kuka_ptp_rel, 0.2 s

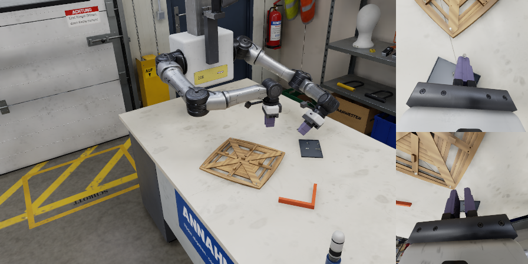R joints 81 9 -84 86 -99 94 13, 518 44 149, 0 0 -100, -90 45 0, 13. L joints 55 35 -51 74 102 -85 -88, 586 186 90, -17 -69 -71, -91 38 -15, 0. Torso joints 259. Base. Camera 1524 -851 896, -77 40 -51, 49 87 -6

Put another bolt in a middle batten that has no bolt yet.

R: PTP_REL {A1 0.09, A2 -3.05, A3 -0.25, A4 -4.54, A5 -0.28, A6 -0.50, A7 -1.44}
L: PTP_REL {A1 -3.06, A2 -1.71, A3 3.88, A4 -2.69, A5 8.97, A6 -1.31, A7 2.64}
